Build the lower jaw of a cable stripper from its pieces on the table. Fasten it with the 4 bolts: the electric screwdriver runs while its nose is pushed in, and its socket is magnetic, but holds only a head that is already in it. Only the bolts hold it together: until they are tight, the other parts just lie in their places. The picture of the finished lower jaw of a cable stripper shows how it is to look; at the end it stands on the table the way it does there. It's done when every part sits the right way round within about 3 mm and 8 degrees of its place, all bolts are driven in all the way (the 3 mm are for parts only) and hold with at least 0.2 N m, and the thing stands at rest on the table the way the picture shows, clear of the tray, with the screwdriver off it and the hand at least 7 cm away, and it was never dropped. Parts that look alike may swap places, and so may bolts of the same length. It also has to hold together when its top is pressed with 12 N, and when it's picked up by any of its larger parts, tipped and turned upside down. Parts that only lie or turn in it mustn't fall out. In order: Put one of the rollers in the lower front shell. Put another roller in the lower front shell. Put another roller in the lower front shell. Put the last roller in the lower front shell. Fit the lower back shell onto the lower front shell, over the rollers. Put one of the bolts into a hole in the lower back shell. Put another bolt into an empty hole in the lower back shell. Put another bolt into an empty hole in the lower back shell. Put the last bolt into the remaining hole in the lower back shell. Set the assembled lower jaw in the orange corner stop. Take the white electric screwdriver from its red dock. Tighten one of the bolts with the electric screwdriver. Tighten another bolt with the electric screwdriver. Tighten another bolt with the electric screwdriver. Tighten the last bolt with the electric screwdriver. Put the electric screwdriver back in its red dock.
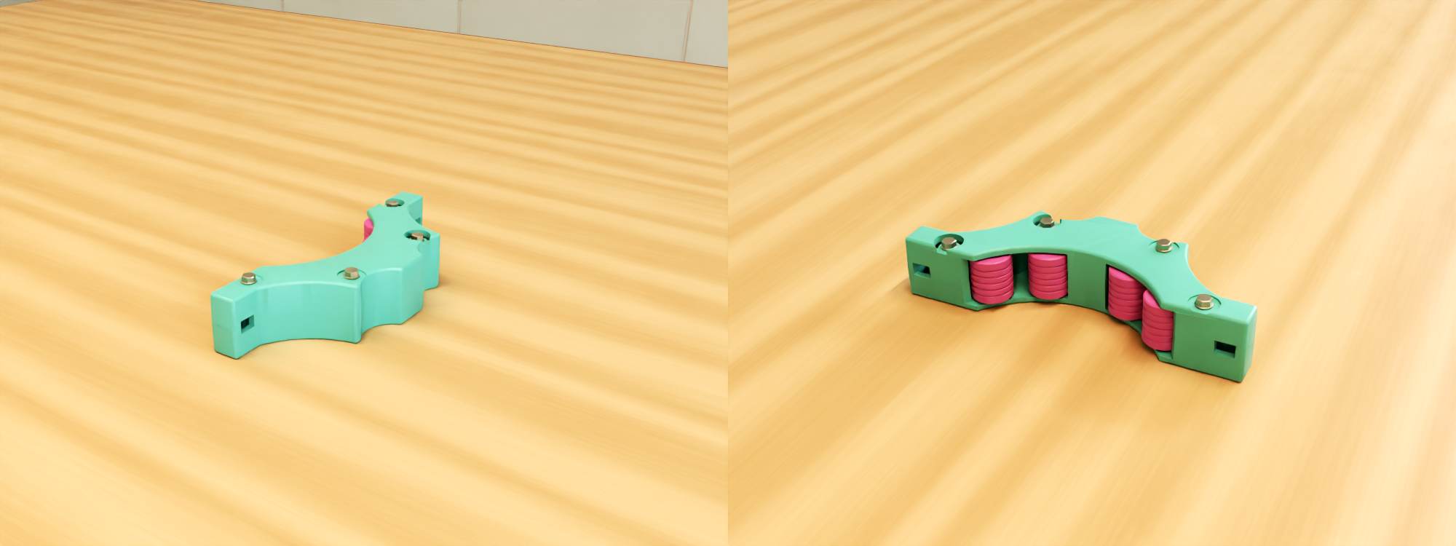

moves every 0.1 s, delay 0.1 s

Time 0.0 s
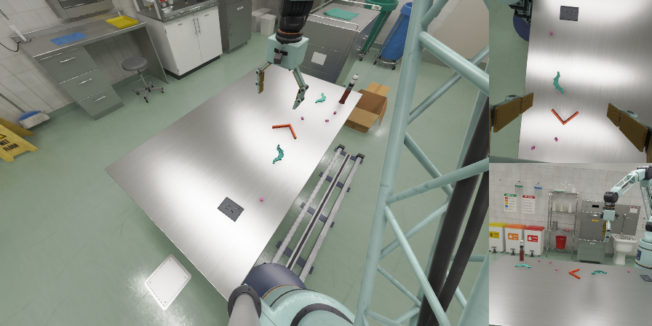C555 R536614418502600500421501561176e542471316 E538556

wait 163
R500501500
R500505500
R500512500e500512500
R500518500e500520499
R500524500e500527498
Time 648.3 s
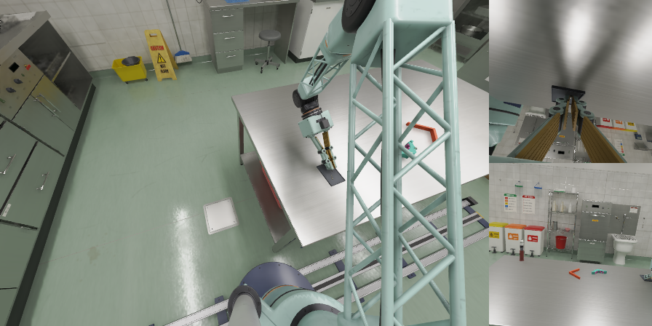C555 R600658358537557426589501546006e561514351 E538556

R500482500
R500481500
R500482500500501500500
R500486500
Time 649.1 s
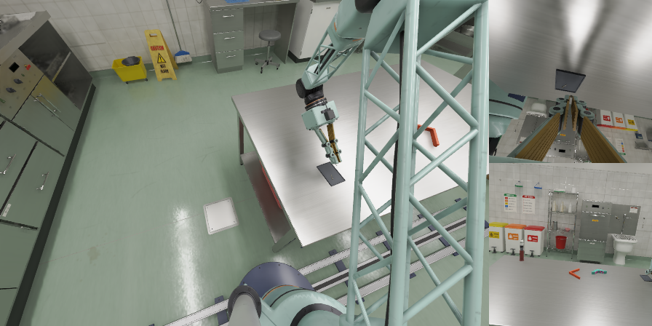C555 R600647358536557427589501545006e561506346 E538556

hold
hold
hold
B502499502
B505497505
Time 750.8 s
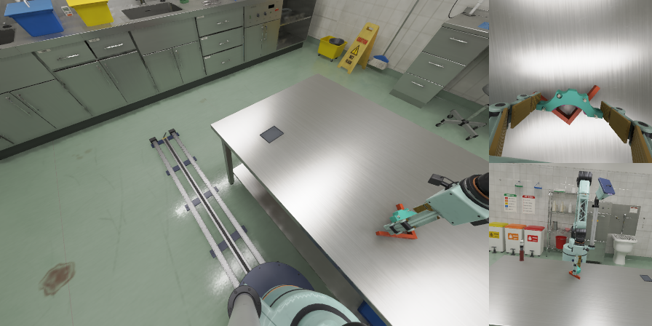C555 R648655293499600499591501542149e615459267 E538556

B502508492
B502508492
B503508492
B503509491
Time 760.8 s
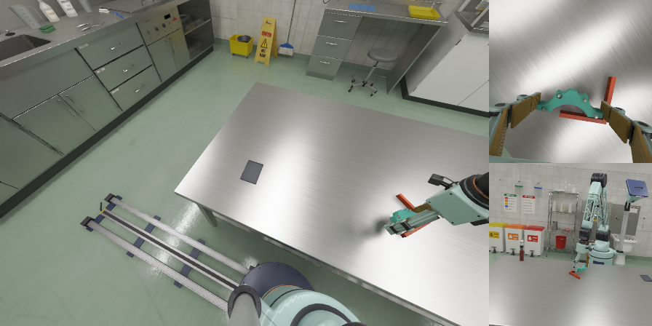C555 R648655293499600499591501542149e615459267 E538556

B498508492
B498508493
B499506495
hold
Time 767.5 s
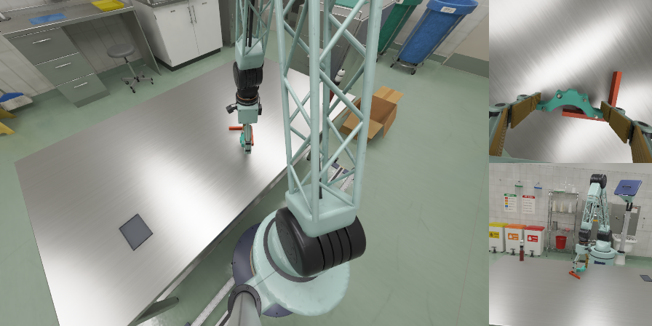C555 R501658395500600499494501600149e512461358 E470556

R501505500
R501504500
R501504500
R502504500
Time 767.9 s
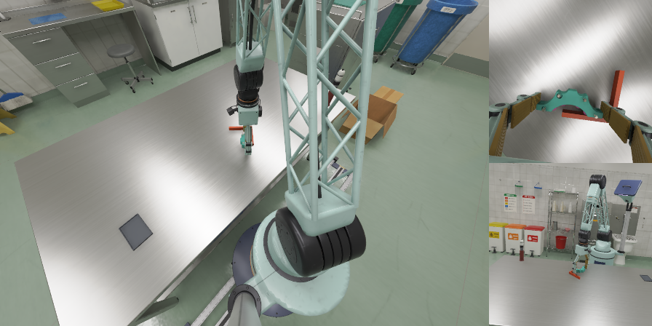C555 R502660395500600499494501600149e512463360 E470556

R502504500
R503503500
R503502500
R502501500
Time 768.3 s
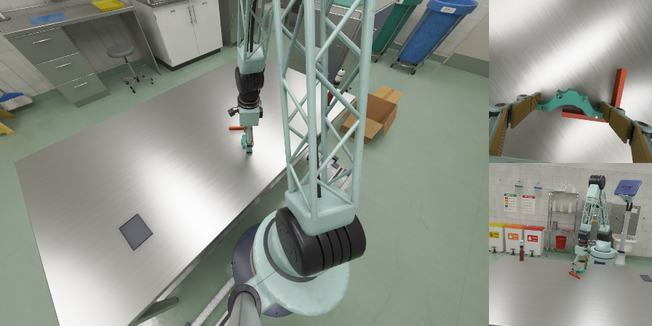C555 R503662395500600499494501600149e512464362 E470556

R501502499
hold
R500502500
R500500500
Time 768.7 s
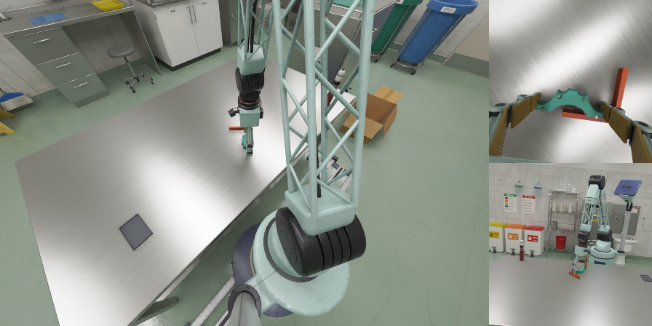C555 R503662395501600499494501600149e512464363 E470556

hold
hold
hold
hold
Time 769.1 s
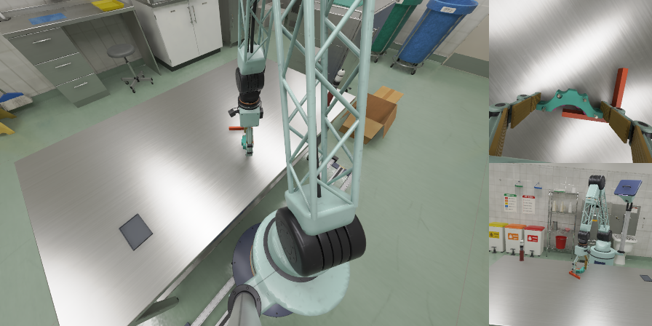C555 R503662395501600499494501600149e512464363 E470556

hold
R501500500500500501517
R500500500
hold
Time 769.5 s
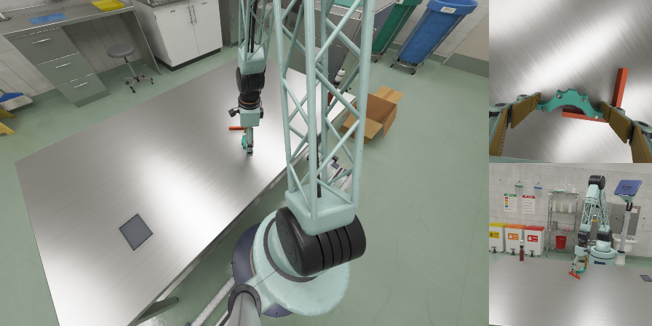C555 R503662395500600499493501600149e512464363 E470556

hold
hold
hold
hold
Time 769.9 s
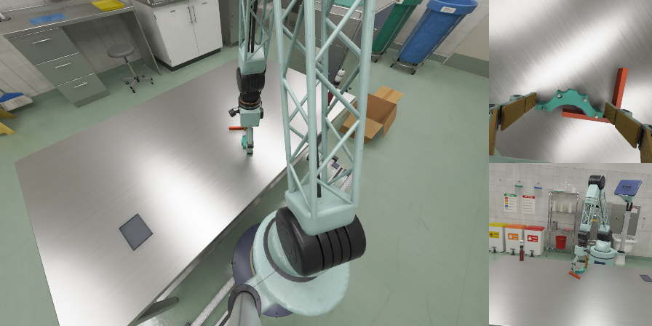C555 R503662395500600499494501600166e512464363 E470556

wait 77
R500494500
R500487500
R500479500
R501473501500501500500
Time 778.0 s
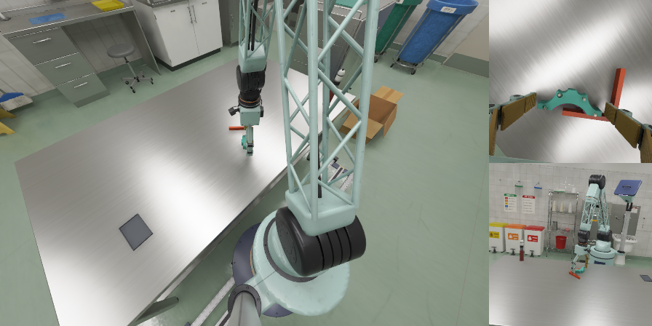C555 R503660395500600499494501600166e513462360 E470556

R507467504
R515465510500501500460
R524467516500501500460
R532470521499501499460
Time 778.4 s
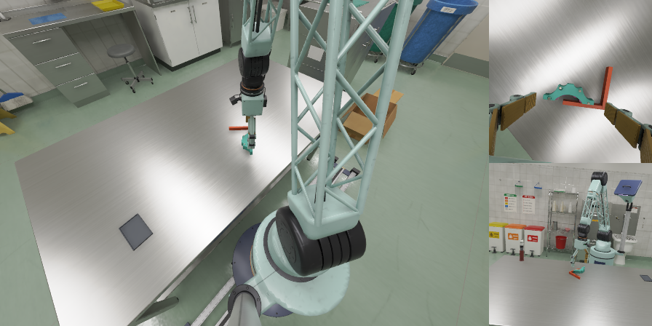C555 R506646397500600500495500600166e518454348 E470556

R537474525499501499460
R539477526500501499460
R540479526500501499460
R540480526500502498460
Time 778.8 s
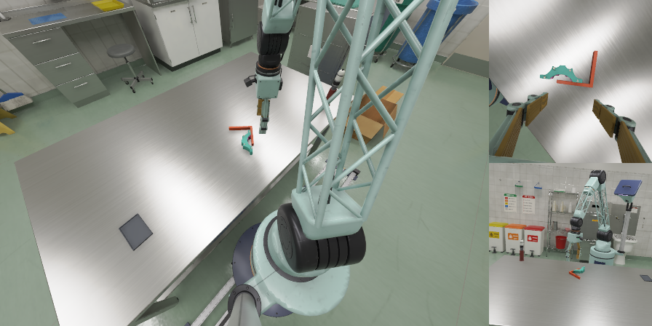C555 R521634407499600499496501600110e529450343 E470556

R541481527500502498460
R541482527
R541483527501501498500
R540483526
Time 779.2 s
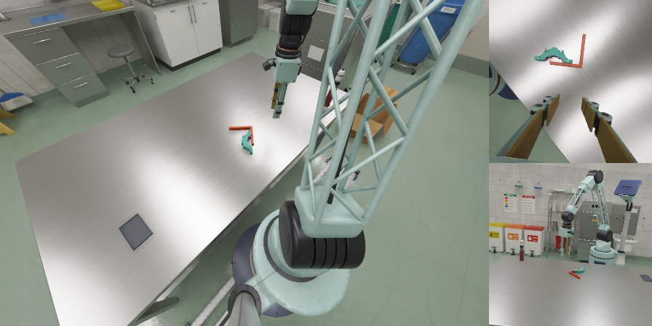C555 R539625418498600499498501600055e539450342 E470556

R541482526501501498500
R542482527500501498500
R542483527500502498500
R541483528
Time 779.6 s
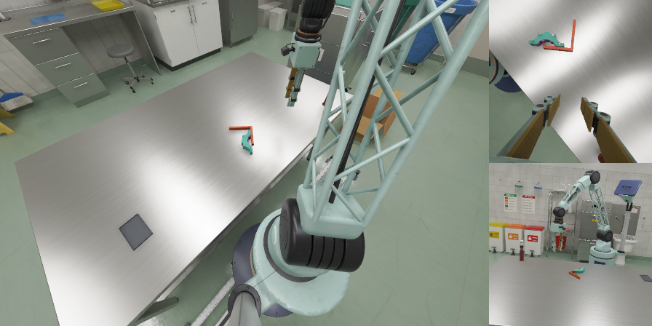C555 R556617429499600499499501600056e546451344 E470556

R541483527501501498500
R542482527501501498500
R542483527
R541483528501501498500
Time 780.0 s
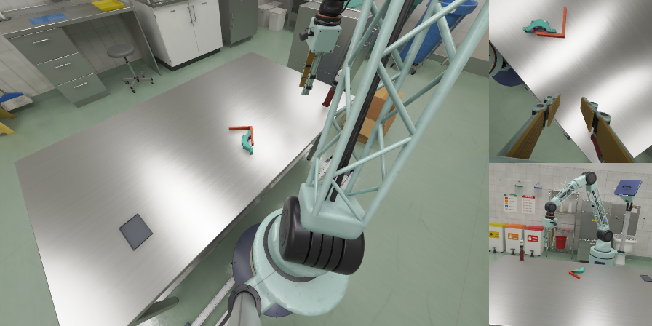C555 R574609440499600499501501600056e554454348 E470556

R540483528501502498500
R541483527
R541483527
R541483527501501499500
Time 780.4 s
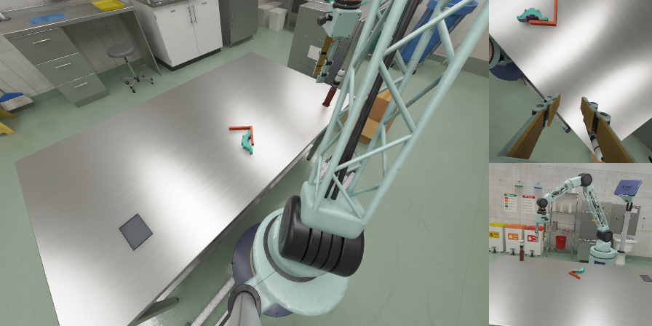C555 R591601452500600499503501600056e562458354 E470556

R541484528
R542485527500501499500
R542486527
R542488528501501498500
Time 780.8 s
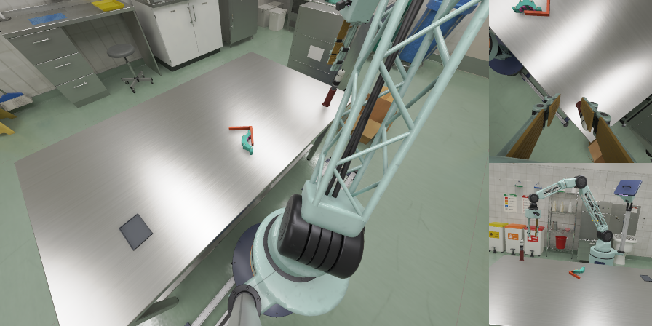C555 R609593463499600498504502600056e571465361 E470556

R540492526
R537497525501502499500
R530506520
R522513515
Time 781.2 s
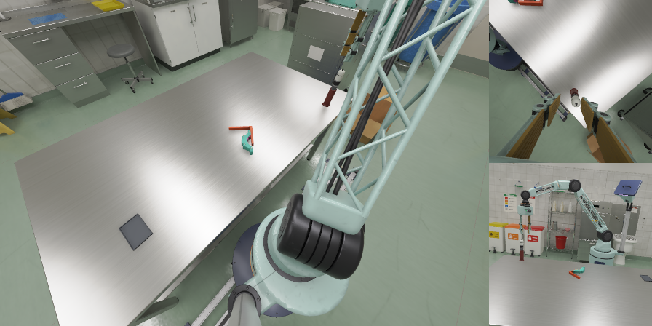C555 R625589474499600498506502600056e580474371 E470556

R512516508
R504515504
R500510501
R500505500
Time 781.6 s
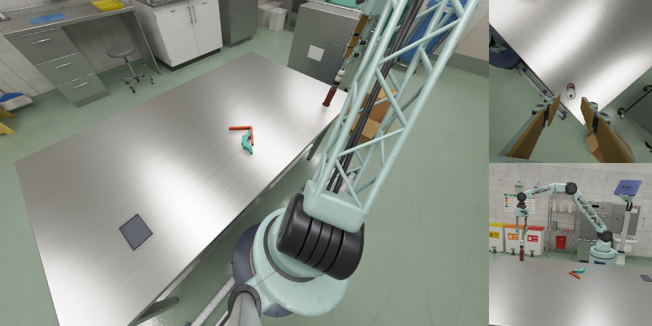C555 R632594478499600498507502600056e585480375 E470556

R500501500501500499500
hold
hold
hold
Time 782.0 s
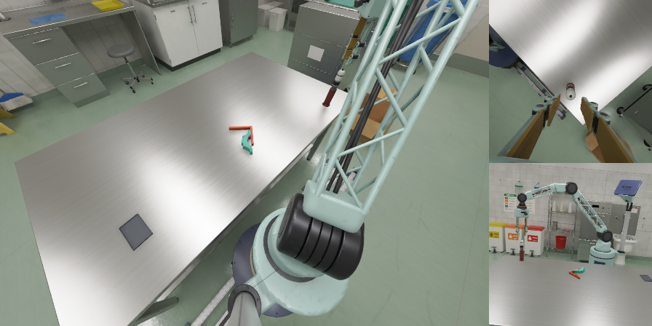C555 R632595478501600499507501600056e584480375 E470556

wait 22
R500503500
R499507500
R499512500
R498516500
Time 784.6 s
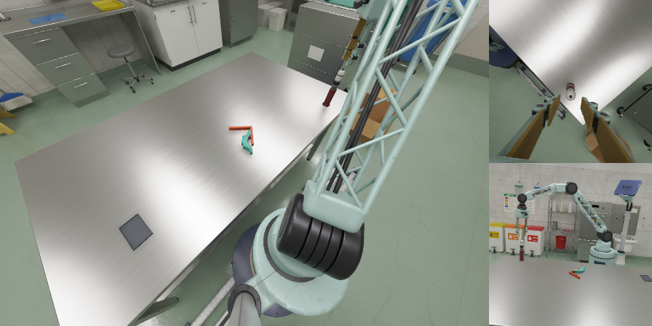C555 R631597478501600499507501600056e584480375 E470556

R499521500
R500525501
R500528501
R499531500
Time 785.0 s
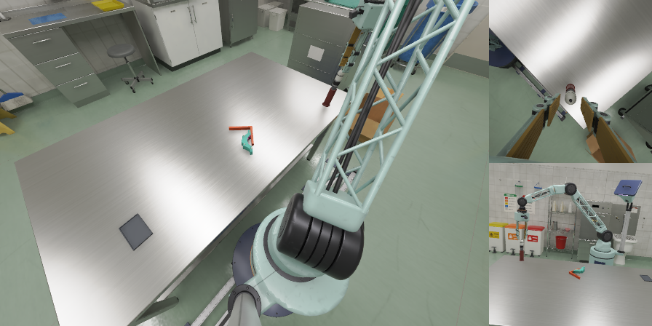C555 R631604479501600499507501600056e585482377 E470556

R499531499
R500529500
R500524500
R500520500
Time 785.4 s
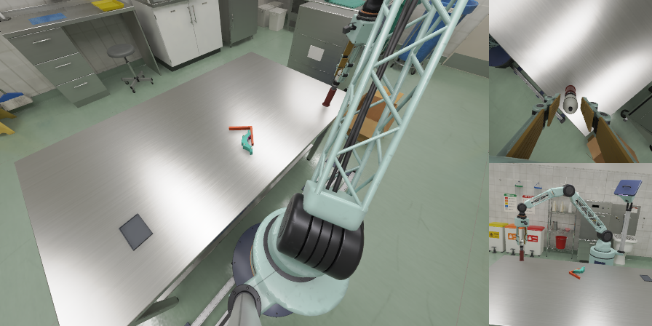C555 R631619479500600499507501600056e586486381 E470556

R500515500
R500511500
R500506500
R500503500
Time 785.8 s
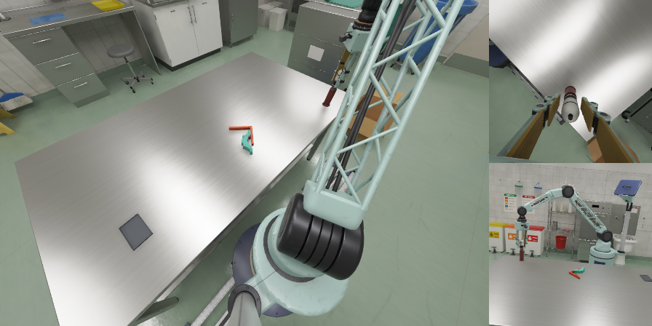C555 R631626479500600499507501600056e587488383 E470556

hold
R500500500500500500460
R500499500500500500460
R500500500500500500460
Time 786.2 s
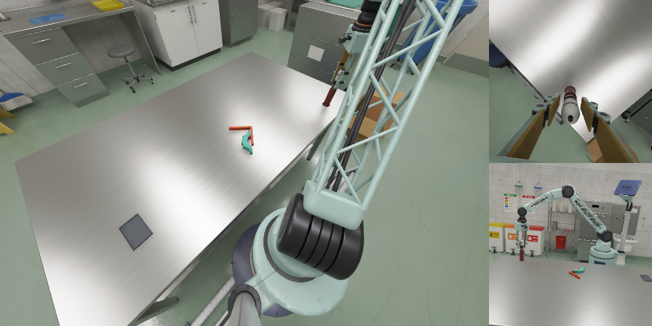C555 R631627479501600499507501600056e587488383 E470556

R500500500500500500460
R500500500500500500461
hold
hold
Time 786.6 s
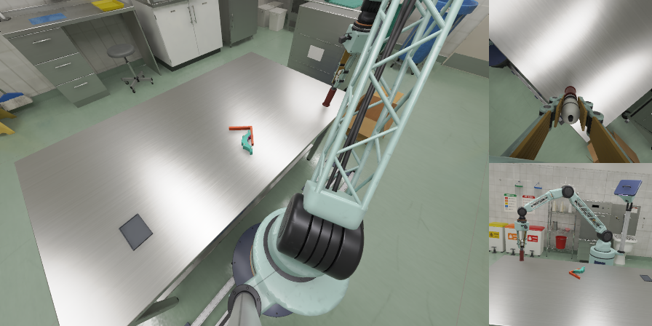C555 R631627479501600499507501600035e587488383 E470556

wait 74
R500499500
R500492500
R500484500
R500474500
R500468500
